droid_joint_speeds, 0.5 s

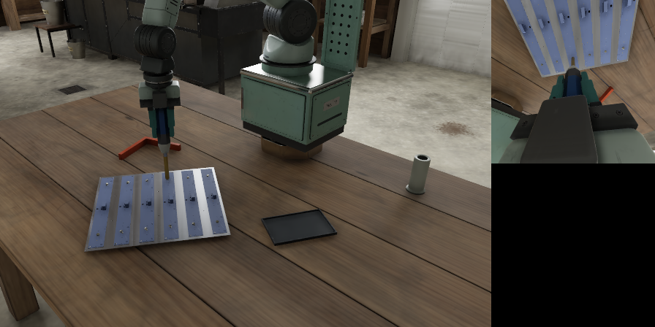R joints 24 37 18 121 -24 25 -41, 405 -94 153, 1 0 -100, 81 -59 1, 31. Camera 975 748 609, -63 -61 -48, -70 72 0

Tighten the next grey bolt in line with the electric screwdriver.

[0.01, -0.01, 0.01, 0.01, 0.00, 0.02, -0.01, 1.00]
